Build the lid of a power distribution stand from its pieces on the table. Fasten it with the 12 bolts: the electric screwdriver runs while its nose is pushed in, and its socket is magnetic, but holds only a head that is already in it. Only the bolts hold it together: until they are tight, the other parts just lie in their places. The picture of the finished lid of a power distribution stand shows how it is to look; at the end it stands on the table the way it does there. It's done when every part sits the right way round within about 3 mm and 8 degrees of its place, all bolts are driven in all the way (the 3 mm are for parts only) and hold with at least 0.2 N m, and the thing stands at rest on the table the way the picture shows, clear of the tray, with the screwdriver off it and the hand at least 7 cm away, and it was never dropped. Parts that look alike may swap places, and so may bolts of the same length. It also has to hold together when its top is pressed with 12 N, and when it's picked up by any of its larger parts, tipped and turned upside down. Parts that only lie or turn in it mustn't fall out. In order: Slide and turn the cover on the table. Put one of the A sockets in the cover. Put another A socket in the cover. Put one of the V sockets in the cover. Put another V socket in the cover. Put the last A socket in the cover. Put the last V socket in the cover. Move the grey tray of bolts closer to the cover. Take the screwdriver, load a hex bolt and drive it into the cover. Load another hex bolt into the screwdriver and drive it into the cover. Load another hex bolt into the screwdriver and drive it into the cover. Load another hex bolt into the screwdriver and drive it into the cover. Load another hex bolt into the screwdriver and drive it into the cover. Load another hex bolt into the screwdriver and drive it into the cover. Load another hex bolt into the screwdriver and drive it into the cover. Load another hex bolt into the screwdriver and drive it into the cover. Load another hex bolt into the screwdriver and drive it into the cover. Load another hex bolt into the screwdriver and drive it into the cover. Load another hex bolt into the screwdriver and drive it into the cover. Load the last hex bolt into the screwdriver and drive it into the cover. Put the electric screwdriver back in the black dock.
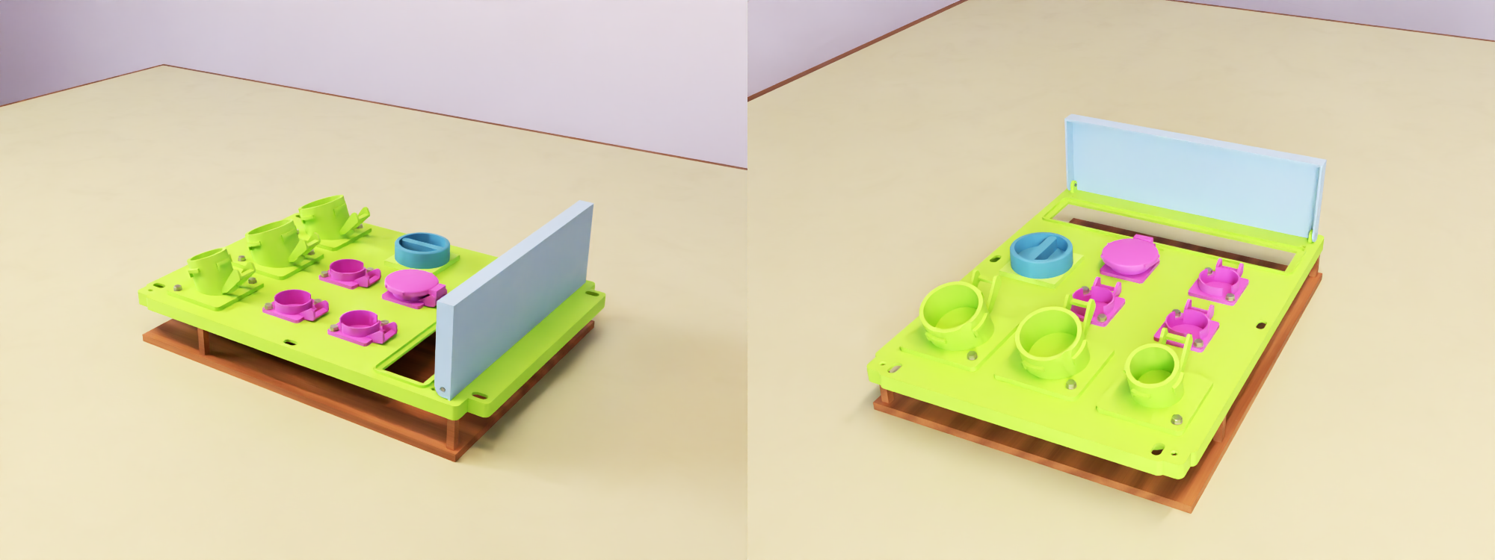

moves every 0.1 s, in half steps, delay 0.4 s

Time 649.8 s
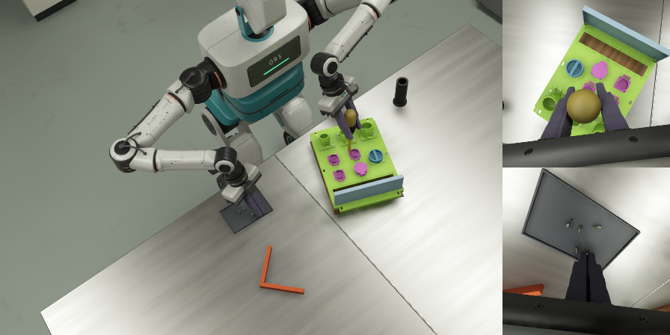C558 R450912460525595482559499581002e358846482 L527873503529592475436500423035e556797576

R499506510500494500515 L501516502
R498512508500496500512 L502516499
hold
hold
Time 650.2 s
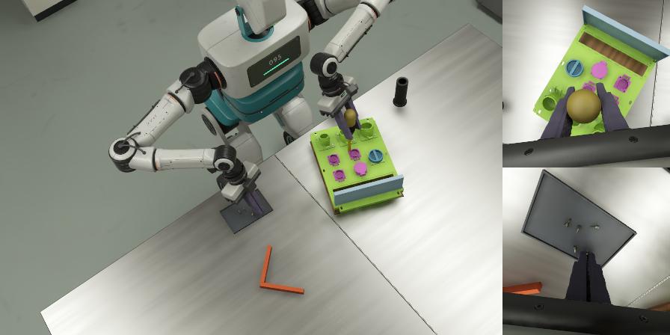C558 R450911462525595483558500582002e358846482 L527873503529592475436500423035e555796576

R502500499
hold
hold
L501512502
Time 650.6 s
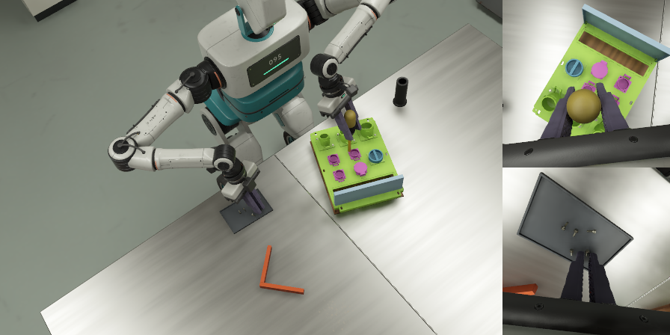C558 R449912463526595483555500584014e357846483 L527874503529592475436500423035e555797576

L502512503
hold
L499512503
L498512501
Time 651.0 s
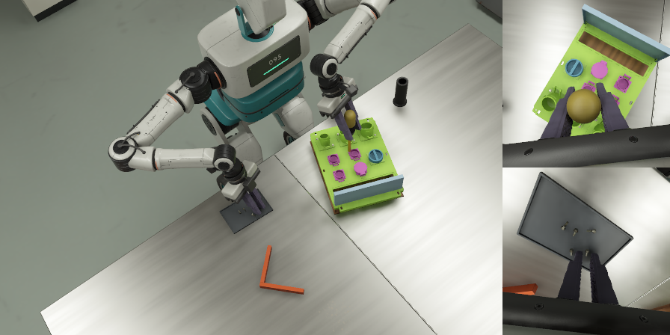C558 R450912463526595483555500584014e357846483 L527874503529592475436500423035e555797576

L497512499
R500492500501500502500e503490498 L496512498
R501480497502500503495 L498512497
R501484497508500512500 L501512497
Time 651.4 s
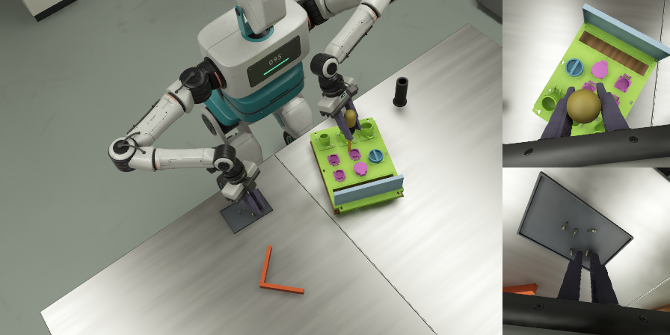C558 R450912463526595483555500584014e357846483 L527874504529592475436499423035e556797576

R500496500514500522500 L503512498
R500500500518500527500
R502502499515500526500e561490462 L503512501
R502502499509500518500 Le502508503
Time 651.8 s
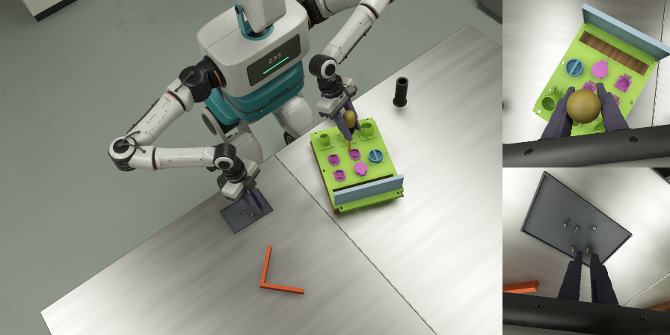C558 R450910463525596484555500584014e358844482 L527874503530592476436501423035e555796575

R500502500506500508500e518496491 L501512502
Le500510500
Re498492501 L500512500
Le499508498
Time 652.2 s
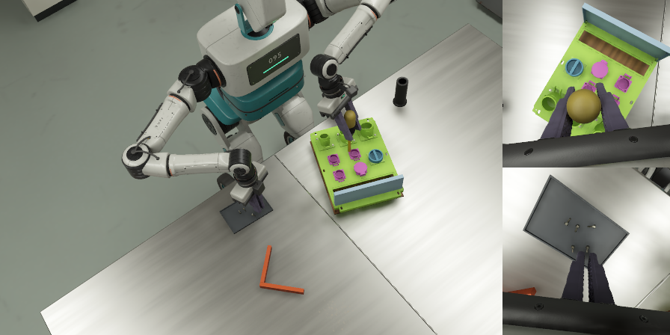C558 R449909463508600495555500584008e369843474 L527874503529592476436500423035e556796575

Re498494501
hold
hold
L500512500500500500500
